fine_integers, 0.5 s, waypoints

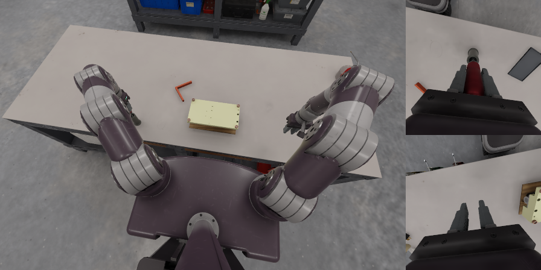R 427 -368 215, -1 1 -100, 0 100 1, 27. L 444 527 174, -2 -1 -100, 0 100 -1, 34. Base. Camera 2 11 988, 39 6 -92, 16 -99 0
42675,-36823,21531,45,-31305,-112,2651,44387,52709,17431,-32,-31246,204,3375,0,0,0

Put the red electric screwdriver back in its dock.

42644,-36812,21545,43,-31315,-148,2651,44338,52615,16965,-36,-31238,102,2373,0,5,-1
